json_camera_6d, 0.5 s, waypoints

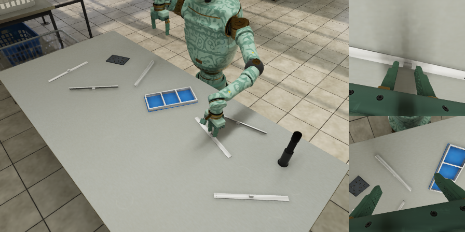R -83 -515 1449, 1 72 70, 69 50 -52, 110. L 196 82 1246, 1 72 70, -47 -61 64, 34. Base. Camera 965, -1 -72 -70
{"right": {"position": [-0.083, -0.515, 1.449], "rotation": [0.725, -0.485, 0.489, 0.688, 0.502, -0.524], "gripper": 0.110}, "left": {"position": [0.196, 0.082, 1.246], "rotation": [-0.882, 0.334, -0.332, -0.471, -0.612, 0.635], "gripper": 0.034}, "base": [0.000, 0.000, 0.000]}

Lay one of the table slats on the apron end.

{"right": {"position": [-0.083, -0.515, 1.449], "rotation": [0.725, -0.485, 0.489, 0.688, 0.502, -0.524], "gripper": 0.110}, "left": {"position": [0.195, 0.092, 1.258], "rotation": [-0.882, 0.333, -0.335, -0.472, -0.611, 0.636], "gripper": 0.034}, "base": [0.000, 0.000, 0.000]}
